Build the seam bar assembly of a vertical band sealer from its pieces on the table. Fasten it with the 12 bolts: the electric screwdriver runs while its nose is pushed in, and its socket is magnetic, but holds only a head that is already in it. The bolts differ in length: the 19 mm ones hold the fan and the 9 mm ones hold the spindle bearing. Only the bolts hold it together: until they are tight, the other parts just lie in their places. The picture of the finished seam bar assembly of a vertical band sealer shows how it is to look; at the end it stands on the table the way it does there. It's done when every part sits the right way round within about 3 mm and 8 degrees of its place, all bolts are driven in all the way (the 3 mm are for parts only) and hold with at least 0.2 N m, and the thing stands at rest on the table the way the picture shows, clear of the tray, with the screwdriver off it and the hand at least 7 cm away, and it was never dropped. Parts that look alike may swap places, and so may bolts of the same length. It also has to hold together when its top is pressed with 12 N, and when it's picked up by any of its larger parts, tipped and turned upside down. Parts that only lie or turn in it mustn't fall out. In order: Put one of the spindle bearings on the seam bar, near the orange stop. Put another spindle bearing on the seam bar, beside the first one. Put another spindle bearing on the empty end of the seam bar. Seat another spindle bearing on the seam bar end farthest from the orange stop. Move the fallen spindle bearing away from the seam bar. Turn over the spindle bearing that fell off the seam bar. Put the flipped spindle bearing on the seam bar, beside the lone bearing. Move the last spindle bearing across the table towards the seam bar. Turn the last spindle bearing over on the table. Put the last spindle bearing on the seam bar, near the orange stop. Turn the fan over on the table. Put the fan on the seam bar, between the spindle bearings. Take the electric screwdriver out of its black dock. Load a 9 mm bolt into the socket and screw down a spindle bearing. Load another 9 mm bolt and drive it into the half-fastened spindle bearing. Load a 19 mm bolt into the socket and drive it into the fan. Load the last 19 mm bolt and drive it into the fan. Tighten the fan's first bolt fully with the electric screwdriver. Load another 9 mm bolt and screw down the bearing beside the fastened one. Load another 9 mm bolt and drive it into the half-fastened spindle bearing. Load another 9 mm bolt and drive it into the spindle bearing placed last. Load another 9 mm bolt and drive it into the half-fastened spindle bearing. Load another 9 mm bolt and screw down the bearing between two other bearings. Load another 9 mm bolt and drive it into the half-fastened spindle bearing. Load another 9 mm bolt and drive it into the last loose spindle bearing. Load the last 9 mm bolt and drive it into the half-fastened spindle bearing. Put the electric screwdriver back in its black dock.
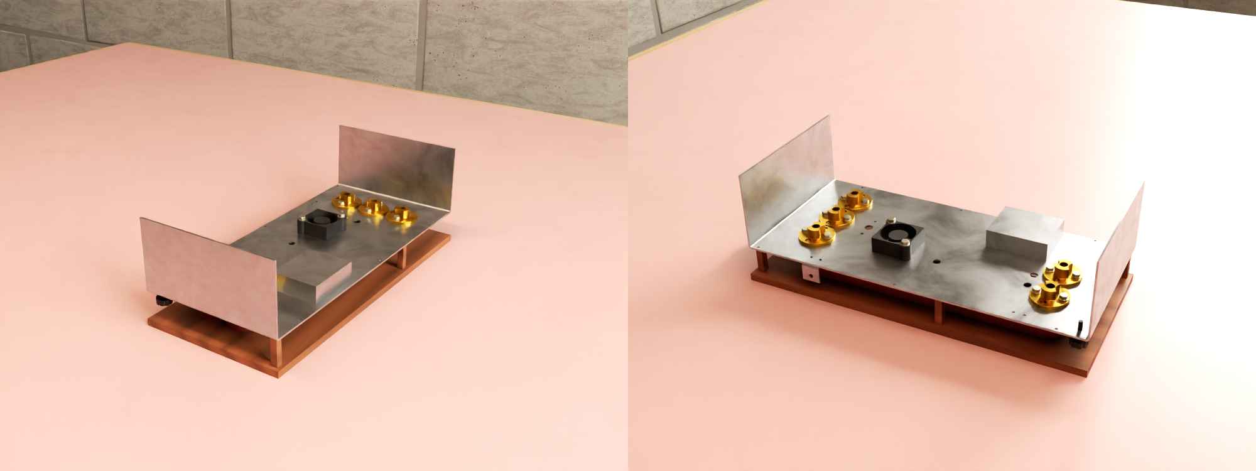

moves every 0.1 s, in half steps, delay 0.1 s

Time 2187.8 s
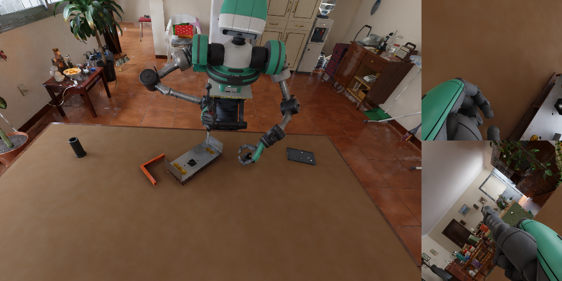C542 R525625417573491432431487428000t566594580i521536569m505532558r489529554l473536568e431624495 L554676415408535518492438578003t518466606i519440608m506456574r490459566l479461560e635653499

R548462503500496500500 L598490534485468490500
R560466504500496500500 L599492535489468488500e561474586
R563466503500496500500 L600494533490470486500
R561468502502494501500 L599498532494472484500
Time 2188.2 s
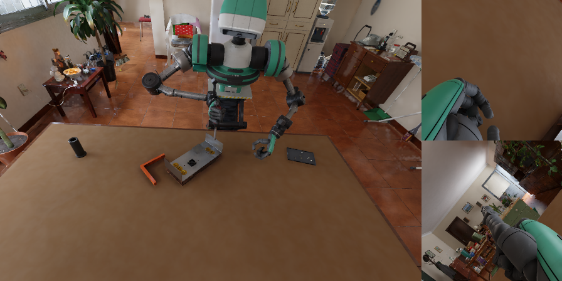C542 R535617417575491434433487426000t566594580i521536569m505532558r489529554l473536568e435626490 L573675421410543494469448579003t518466606i519440608m506456574r490459566l479461560e649650517

R561468502502494501500e544512455 L598500529498472482500e538464569
R563468503500494500500 L598502529500474478500
R564468504 L601502529503476478500
R564468504499496502500 L604504528505478474500
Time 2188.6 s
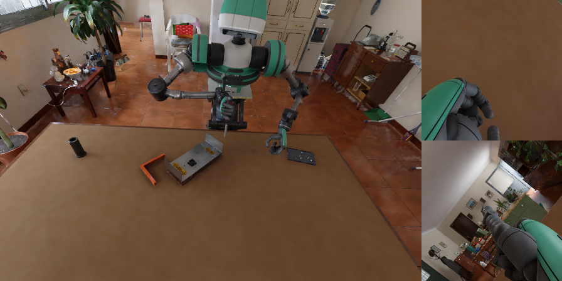C542 R548611418577490437436487424000t566594580i521536569m505532558r489529554l473536568e444630481 L593675427420555477448455573003t518466606i519440608m506456574r490459566l479461560e657642531

R563470503501494503500e554506459 L605508529506480473500e522458546
R563474503502494501500 L604512528508484469500
R563478503502494501500 L604514528512488467500
R564478504500494500500e558502467 L603512525513490466500
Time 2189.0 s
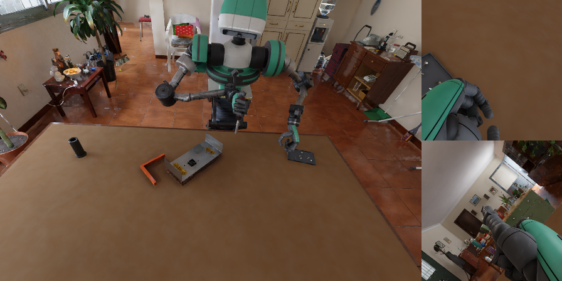C542 R559606418579491439439487422000t566594580i521536569m505532558r489529554l473536568e456632473 L612676432433568470434462565003t518466606i519440608m506456574r490459566l479461560e663633541

R564480504 L602512524514490464500
R564480504500496500500 L594512524513492463500
R565482503502494501500 L586510526514498461500
R564484504502494501500e558492478 L582510525515500462500
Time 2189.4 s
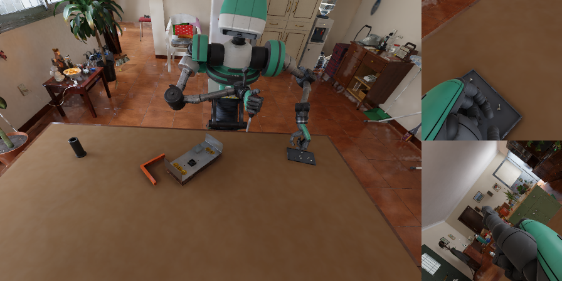C542 R574602419581490442442487420000t566594580i521536569m505532558r489529554l473536568e468633467 L634679438455585474422477558003t518466606i519440608m506456574r490459566l479461560e666626545

R562486505 L580512524515502462500
R554486505500496500500 L566518520513500470500
R545490504 L546522514509500479500
R528492502 L523516508505500489500
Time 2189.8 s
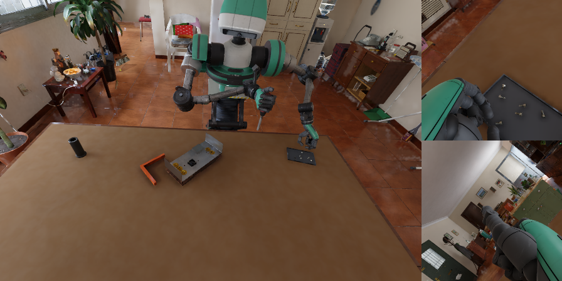C542 R586599420583490445444488418000t566594580i521536569m505532558r489529554l473536568e480632464 L649683443475595483418489557003t518466606i519440608m506456574r490459566l479461560e667621546

R512496501 L508508503
hold
hold
R499498502501498503500
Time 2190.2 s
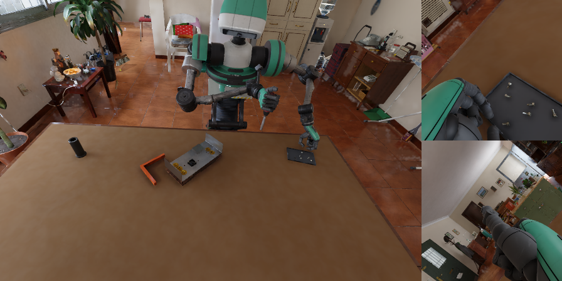C542 R589599420583490445444488418000t566594580i521536569m505532558r489529554l473536568e483632463 L651684443479596484418491557003t518466606i519440608m506456574r490459566l479461560e668621545

hold
hold
R500498500500500500500
hold
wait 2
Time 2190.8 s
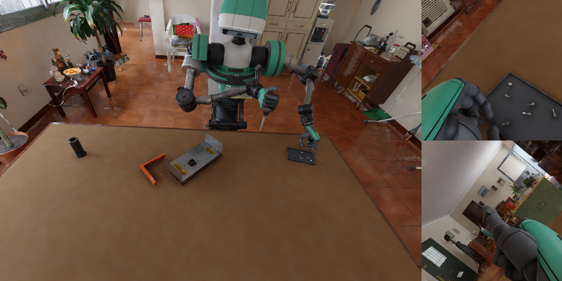C542 R589599420584490446445487417000t566594580i521536569m505532558r489529554l473536568e483632463 L651684443478596484418491557003t518466606i519440608m506456574r490459566l479461560e668621545

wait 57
L498502499
L496512495
L496520492498500499500
L496522492
L496518492
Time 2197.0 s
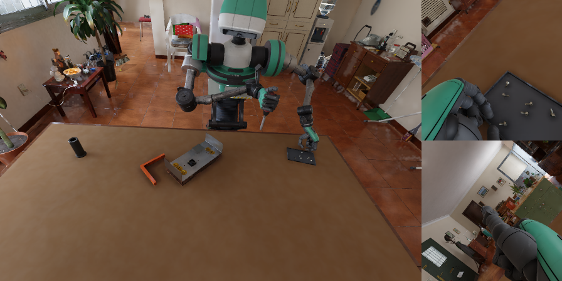C542 R589599420584490446445487417000t566594580i521536569m505532558r489529554l473536568e483632463 L650687442479596484418491557003t518466606i519440608m506456574r490459566l479461560e668621544

L496514492
L494510494
L495508497
L498508499
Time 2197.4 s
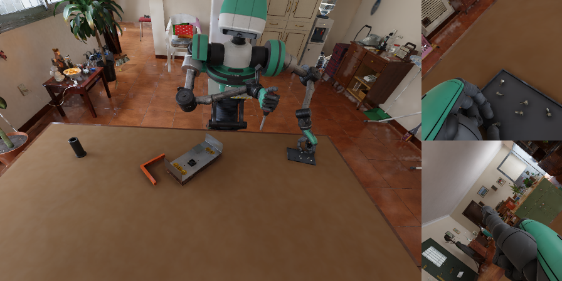C542 R589599420584490446445487417000t566594580i521536569m505532558r489529554l473536568e483632463 L649690441479596484418492557003t518466606i519440608m506456574r490459566l479461560e669621541

L500506500
L499504502
L499502502i499499500
hold
Li499499501
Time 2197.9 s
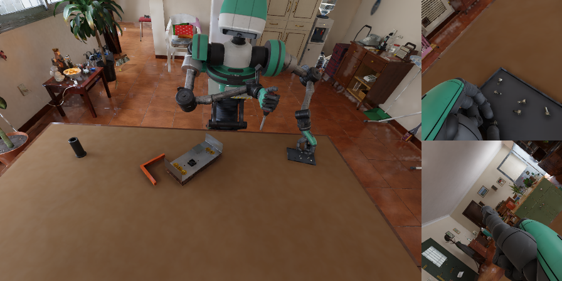C542 R589599420584490446445487417000t566594580i521536569m505532558r489529554l473536568e483632463 L649691440479596483418492557003t518466606i518440607m506456574r490459566l479461560e668622540

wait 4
Li499499502
hold
hold
L501504498
L504504498i499498501
L505504496
R500500500 L508504496
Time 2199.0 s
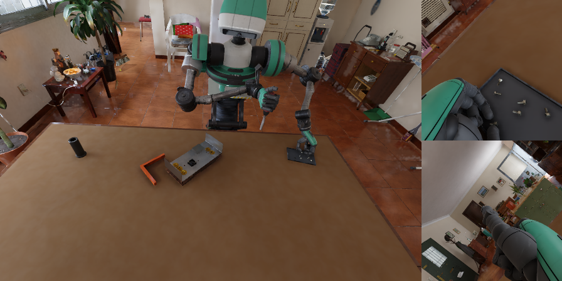C542 R588599420584490446445487417000t566594580i521536569m505532558r489529554l473536568e483632463 L649691440479596483418492557003t518467606i518441607m506457574r490459566l479461560e669622540

hold
Li499496502
Lt500499500i499498502
Lt500495500i500503501
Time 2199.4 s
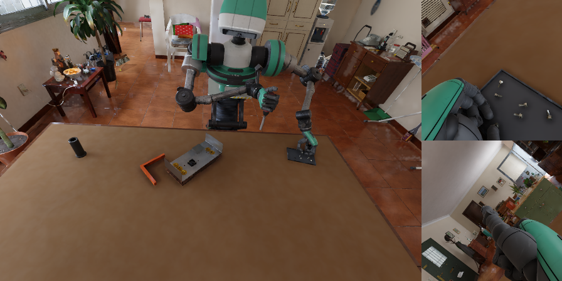C542 R588599420584490446445487417000t566594580i521536569m505532558r489529554l473536568e483632463 L650691440479596483418492557003t518467606i518441607m506457574r490459566l479461560e669622540

Li500504501
Li501504501
Lt500498500i501504500
Li500504500
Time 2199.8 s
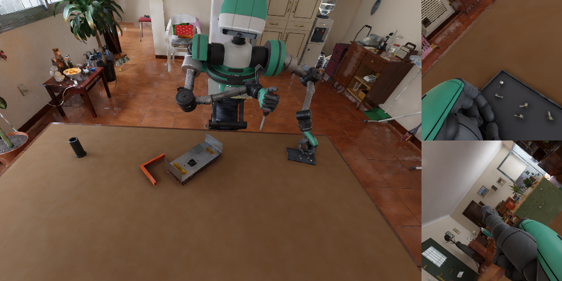C542 R589599420584490446445487417000t566594580i521536569m505532558r489529554l473536568e483632463 L650691439479596483418492557000t518462606i519445607m506457574r490459566l479461560e669622540

Lt500498500
Lt500497500i500502501
Lt500500499i500501500
Lt500499499i500501499m500500497r500500498l500500498
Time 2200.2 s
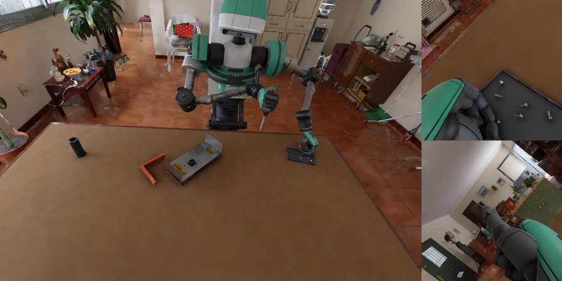C542 R588599420584490446445487417000t566594580i521536569m505532558r489529554l473536568e483632463 L650691440479596483418492557000t518461607i519448608m506457574r490459566l479461560e669622540

Lt500498499i500502499r500500497
Lm500500497r500500497l500500497
Lm500500497r500500497
Lr500499498l500499498
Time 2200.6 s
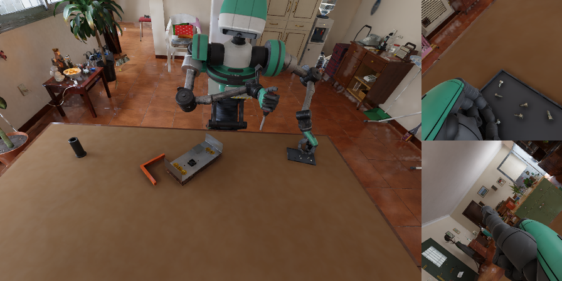C542 R588599420584490446445487417000t566594580i521536569m505532558r489529554l473536568e483632463 L650691440479596483418492557000t518461606i519448607m506456571r490459563l479460557e669622540

Lm500500498
L500500500
L500498500t500498499
L500494500m500500501
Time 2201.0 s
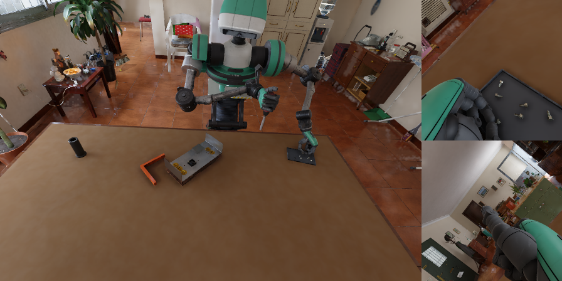C542 R588599420584490446445487417000t566594580i521536569m505532558r489529554l473536568e483632463 L650691440479596483418492557000t518461606i519448607m506456569r490459561l478459555e669621540

L500488500l501501501
L500484500t500499500i500501500r500501501
L500480500m500500501
L500482500r500500501
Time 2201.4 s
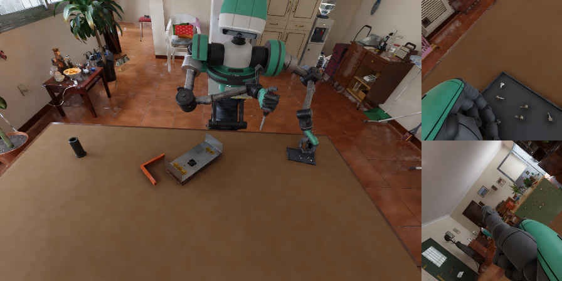C542 R588599420584490446445487417000t566594580i521536569m505532558r489529554l473536568e483632463 L650689439479596484418492557000t517461606i519448608m506456569r490459562l479460556e669621540

Lm500500501
hold
hold
hold
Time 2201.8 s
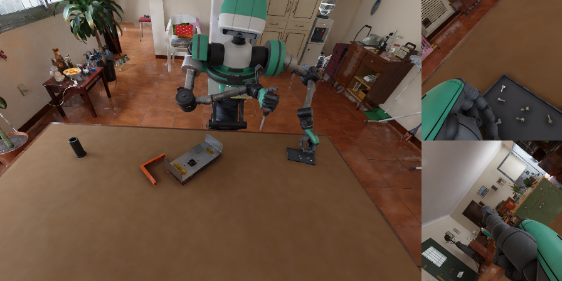C542 R589599420584490446445487417000t566594580i521536569m505532558r489529554l473536568e483632463 L650687439479596484418492557000t517461607i519448608m506457570r490459562l479460556e669620540

hold
hold
hold
Lt500499499l500500501
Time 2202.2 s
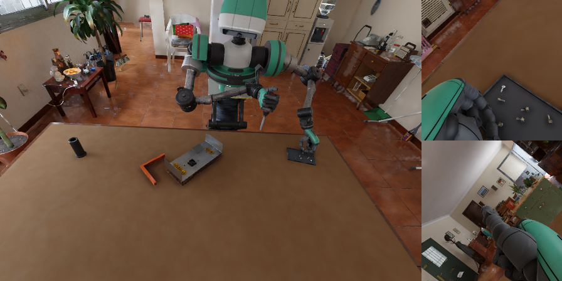C542 R588599420584490446445487417000t566594580i521536569m505532558r489529554l473536568e483632463 L650687439479596484418492557000t517461607i519448608m506457570r490459562l479460556e669620540

hold
hold
hold
hold
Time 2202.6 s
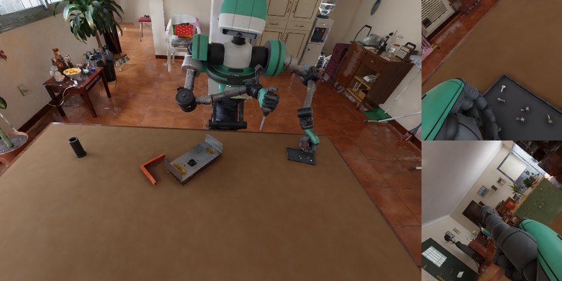C542 R588599420584490446445487417000t566594580i521536569m505532558r489529554l473536568e483632463 L650687439479596484418492557000t517461606i519448608m506457570r490459563l479460557e669620540

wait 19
L501498503
L501496506t500501500i500499500m500500501r500500501
L504492508t500503500i499495500m500500502r500500502l500500502
L508488513t500504500i499493500m500500502
L511484517t500504500m500500502r500500502
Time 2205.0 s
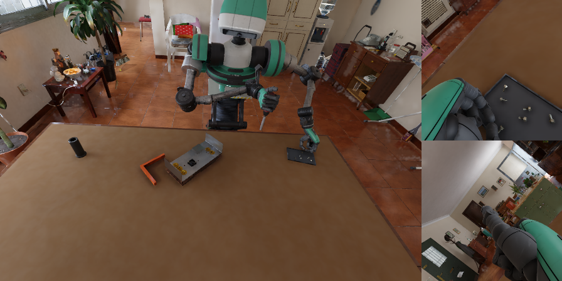C542 R589599420584490446445487417000t566594580i521536569m505532558r489529554l473536568e483632463 L651686440479596484418492557000t517463606i519445608m507457572r490459564l479461558e669620541

L512484518m500500502
L511486517r500501501
L508488513
L506490509
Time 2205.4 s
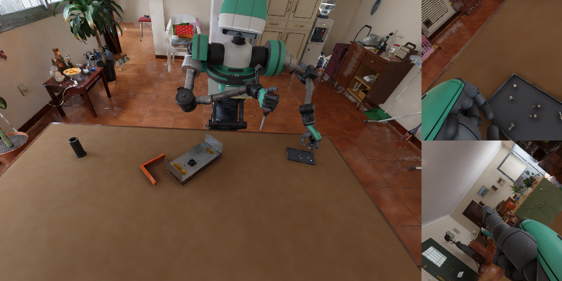C542 R589599420584490446445487417000t566594580i521536569m505532558r489529554l473536568e483632463 L653684444479596483418492557002t517466606i518441608m507457574r490460566l479460559e667621547

hold
hold
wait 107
L498496499t500502500i500498500
L493484493500504500500
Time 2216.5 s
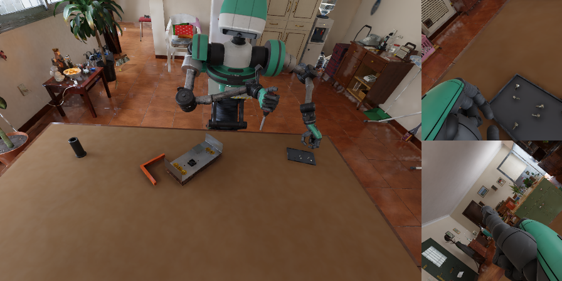C542 R589599420584490446445487417000t566594580i521536569m505532558r489529554l473536568e483632463 L654683445479596484418492557002t517466606i518441608m507457574r490460566l479460559e667621548

L485476483498508499500
L471488464497516498500
L463510451497520498500
L469524460498518496500
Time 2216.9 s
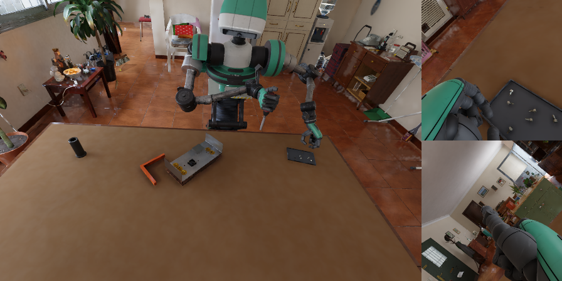C542 R588599420584490446445487417000t566594580i521536569m505532558r489529554l473536568e483632463 L651680441479596484421493561005t517468606i518439608m507457574r490460566l479460559e668619545

L481526478498510499500
L491516492
L497504498
hold
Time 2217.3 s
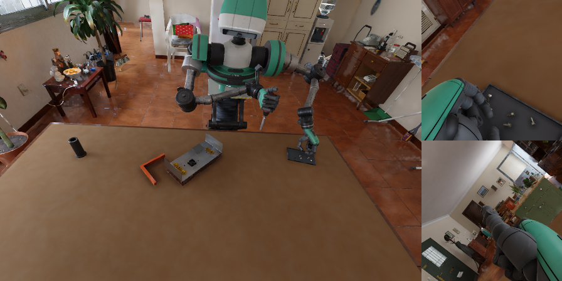C542 R589599420584490446445487417000t566594580i521536569m505532558r489529554l473536568e483632463 L646685435478596485427494568005t517468606i518439608m507457574r490460566l479460559e671616536

hold
hold
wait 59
L497508498
L494518494
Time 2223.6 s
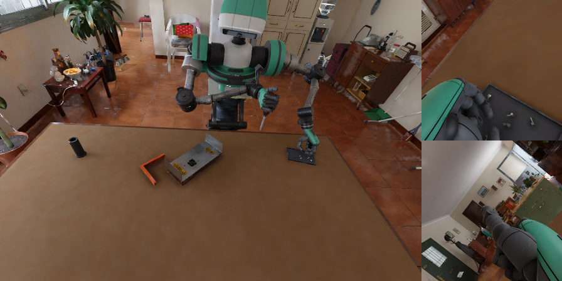C542 R588599420584490446445487417000t566594580i521536569m505532558r489529554l473536568e483632463 L646685435478596484427494568005t517468606i518439608m507457574r490460566l479460559e671616536

L493522493
L493518493
L493514493
L493512493
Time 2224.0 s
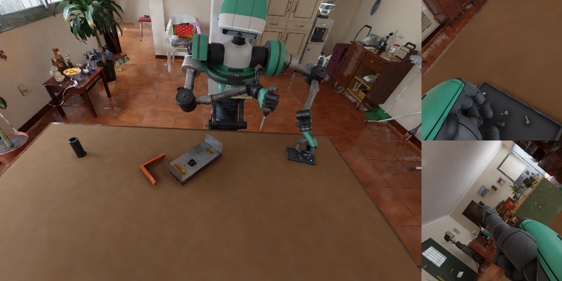C542 R589599420584490446445487417000t566594580i521536569m505532558r489529554l473536568e483632463 L645688434478596485427494568005t517468606i518439608m507457574r490460566l479460559e672616533

L493510496
L496508499
L499506502
L499504502
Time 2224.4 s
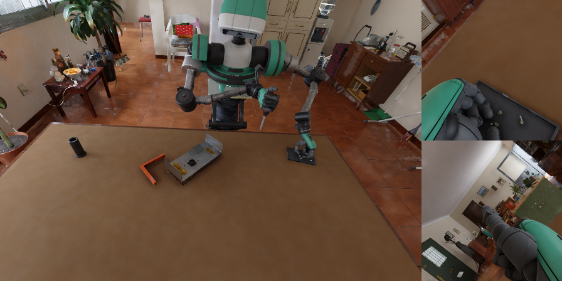C542 R589599420584490446445487417000t566594580i521536569m505532558r489529554l473536568e483632463 L644690433478596485427494568005t517468606i518439608m507457574r490460566l479460559e671618532

hold
L499502502
hold
Li499499500
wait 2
L500502500
hold
Li499499501
hold
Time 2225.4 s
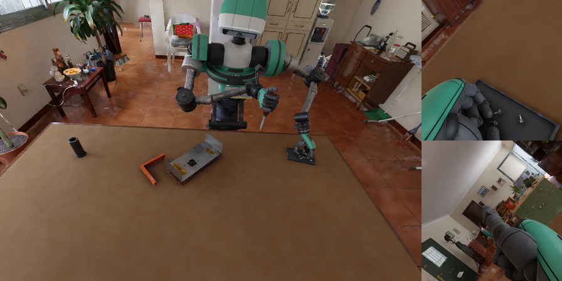C542 R588599420584490446445487417000t566594580i521536569m505532558r489529554l473536568e483632463 L644691433478596484427495568005t517468606i518439607m507457574r490460566l479460559e671619532

Li499499502
hold
L501502498
L503504495
L506504492
L506504492i499497502
L505504496
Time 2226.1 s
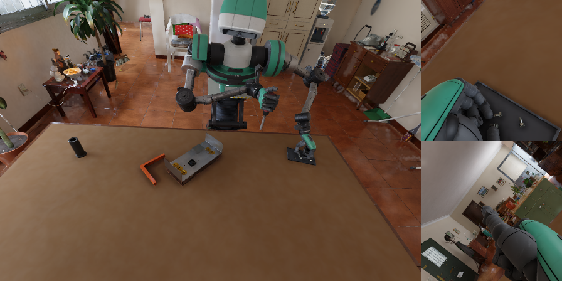C542 R588599420584490446445487417000t566594580i521536569m505532558r489529554l473536568e483632463 L644691432479596484427495568004t517468606i518440607m507457574r490460566l479460559e670619531

L504504498
Li499496502
Li499495502
Lt500499500i499499502
